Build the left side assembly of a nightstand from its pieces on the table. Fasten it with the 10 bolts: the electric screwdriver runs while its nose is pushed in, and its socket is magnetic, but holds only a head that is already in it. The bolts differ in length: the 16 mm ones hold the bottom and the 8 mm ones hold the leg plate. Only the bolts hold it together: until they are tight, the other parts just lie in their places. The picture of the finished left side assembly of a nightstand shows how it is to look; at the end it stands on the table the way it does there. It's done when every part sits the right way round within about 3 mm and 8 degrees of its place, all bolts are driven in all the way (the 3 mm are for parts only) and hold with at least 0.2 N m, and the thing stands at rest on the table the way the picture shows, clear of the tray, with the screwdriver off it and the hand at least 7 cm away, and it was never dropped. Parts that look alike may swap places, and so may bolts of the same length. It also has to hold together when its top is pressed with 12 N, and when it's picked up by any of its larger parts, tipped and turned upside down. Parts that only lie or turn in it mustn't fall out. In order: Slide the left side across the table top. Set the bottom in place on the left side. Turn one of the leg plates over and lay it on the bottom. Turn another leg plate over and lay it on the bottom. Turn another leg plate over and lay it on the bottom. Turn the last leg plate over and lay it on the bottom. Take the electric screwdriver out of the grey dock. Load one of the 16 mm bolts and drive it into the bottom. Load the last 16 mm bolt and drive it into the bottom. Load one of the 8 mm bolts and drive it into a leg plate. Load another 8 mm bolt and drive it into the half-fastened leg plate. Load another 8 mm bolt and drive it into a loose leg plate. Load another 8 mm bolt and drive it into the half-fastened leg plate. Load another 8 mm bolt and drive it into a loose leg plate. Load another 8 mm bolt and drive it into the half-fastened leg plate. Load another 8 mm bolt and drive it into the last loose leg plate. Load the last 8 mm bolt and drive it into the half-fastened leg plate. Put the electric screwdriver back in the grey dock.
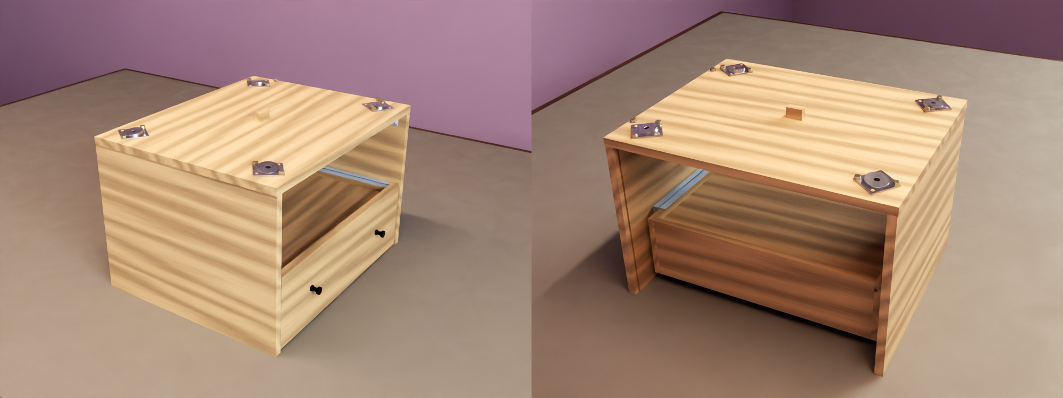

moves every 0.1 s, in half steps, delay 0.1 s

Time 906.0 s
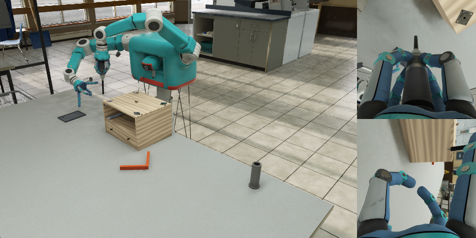C525 R360665695569545443468448421009t500489611i590500614m500511611r404500608e335611791 L393620671491599505575510435022t500515622i517500622m500480622r481500622e468550665

R432506502497464564500 L513460454497500495500t499477485i464501472m497534475r537501471
R433510496498460563500 L513462454496500498500t499477485i464501472m497534475r537501471
R435514492502458561500 L514466452496500498500t499477485i464501472m497534475r537501471
R439518490505454559500 L516470451497500495500t499477485i464501472m497534475r537501471
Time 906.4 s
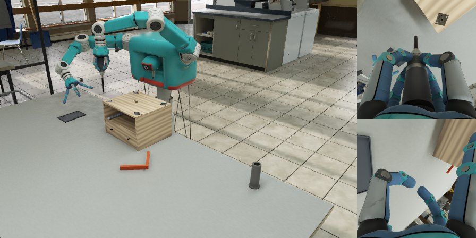C525 R344667695553573457517441421009t500489611i590500614m500511611r404500608e335603784 L395613660494600502576506435022t500515622i517500622m500480622r481500622e470550663

R440524489508452557500 L515476450497500495500t499477485i464501472m497534475r537501471
R445528488512450554500 L513490451495500496500t499477485i464501472m497534475r537501471
R446534487516448550500 L512504456t499477485i464501472m497534475r537501471
R451546487518448546500 L511518466498500497500t499477485i464501472m497534475r537501471
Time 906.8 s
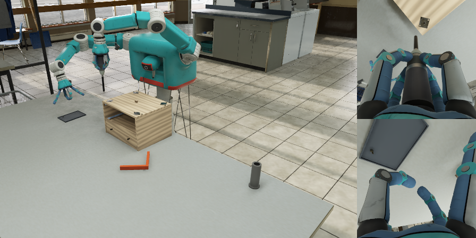C525 R330674693529593477565463434009t500489611i590500614m500511611r404500608e337600771 L398609649498600500576502435022t500515622i517500622m500480622r481500622e471551660

R459554489519452540500 L508524476t499477485i464501472m497534475r537501471
R469558489517462530500 L505524490t499477485i464501472m497534475r537501471
R478554493513472520500 L503520498t499477485i464501472m497534475r537501471
R489542498508484512500 L503512501t499477485i464501472m497534475r537501471
